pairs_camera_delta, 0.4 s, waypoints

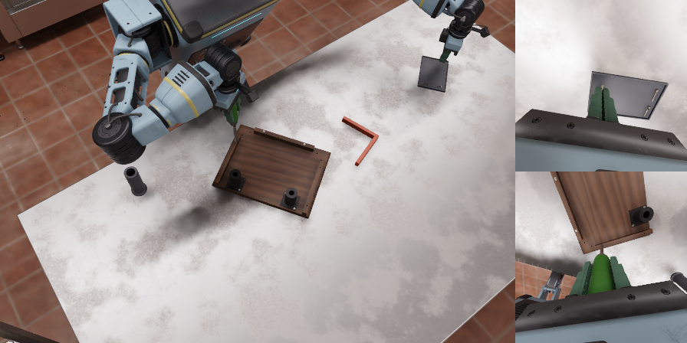R -69 -168 1250, 8 48 87, -42 81 -41, 33. L 662 -405 1560, -2 47 88, -35 82 -45, 2. Base. Camera 1961, 1 -48 -88

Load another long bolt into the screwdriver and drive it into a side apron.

R: position x=-2 y=+2 z=+3 rotation rx=+0.6 ry=-0.7 rz=+0.3 grip=-33 | L: position x=+0 y=+2 z=+1 rotation rx=+0.0 ry=+0.3 rz=-0.2 grip=-1 | base forward=+0 left=+0 turn_left=+0.0
